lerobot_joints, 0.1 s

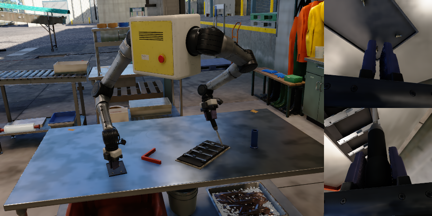R joints 71 1 -125 85 89 -81 90, 345 -24 197, -26 -43 -86, 4 -90 44, 34. L joints -21 38 -102 91 -36 -64 123, -217 206 42, 5 1 -100, 6 -100 -1, 10. Torso joints 582. Base. Camera -1060 -1007 819, 68 67 -31, 69 -72 -5
{"right_j1.pos": 70.9, "right_j2.pos": 0.8, "right_j3.pos": -124.6, "right_j4.pos": 84.6, "right_j5.pos": 88.7, "right_j6.pos": -80.7, "right_j7.pos": 90.2, "right_grip.pos": 37, "left_j1.pos": -21.4, "left_j2.pos": 37.9, "left_j3.pos": -102.4, "left_j4.pos": 91.2, "left_j5.pos": -35.5, "left_j6.pos": -63.8, "left_j7.pos": 122.6, "left_grip.pos": 11, "t1.pos": 581.8, "forward.pos": 0.0, "left.pos": 0.0, "turn_left.pos": 0.0}

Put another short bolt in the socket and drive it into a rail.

{"right_j1.pos": 71.0, "right_j2.pos": 0.7, "right_j3.pos": -124.6, "right_j4.pos": 84.6, "right_j5.pos": 88.8, "right_j6.pos": -80.8, "right_j7.pos": 90.2, "right_grip.pos": 0, "left_j1.pos": -21.2, "left_j2.pos": 37.6, "left_j3.pos": -102.6, "left_j4.pos": 90.4, "left_j5.pos": -35.7, "left_j6.pos": -63.4, "left_j7.pos": 122.1, "left_grip.pos": 11, "t1.pos": 581.9, "forward.pos": 0.0, "left.pos": 0.0, "turn_left.pos": 0.0}
